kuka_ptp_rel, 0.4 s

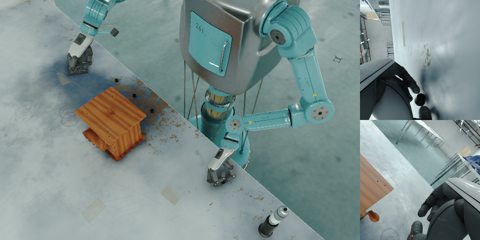R joints 36 55 -31 119 40 -68 34, 515 -269 240, 18 4 -98, 97 18 18, 3, tips 18 34 107, 18 60 108, 6 43 74. L joints -9 38 -35 111 -40 -66 33, 357 344 2, 20 69 -70, -97 25 -3, 15, tips 17 -26 106, 17 -69 108, 6 -44 74. Torso joints 346. Base. Camera 802 579 1042, -40 -44 -80, -74 67 1

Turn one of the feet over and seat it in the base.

R: PTP_REL {A1 0.10, A2 0.01, A3 0.03, A4 0.04, A5 0.08, A6 -0.10, A7 0.00}
R: GRIP(2.6)
L: PTP_REL {A1 0.19, A2 1.38, A3 -1.30, A4 -0.14, A5 -0.41, A6 1.09, A7 1.67}
L: GRIP(11.5)
L: SET_thumb({thumb_x 0.0, thumb_y -3.5, thumb_z -1.4})
L: SET_index({index_x 1.0, index_y 4.1, index_z -1.4})
L: SET_middle({middle_x 0.0, middle_y 0.0, middle_z -1.0})
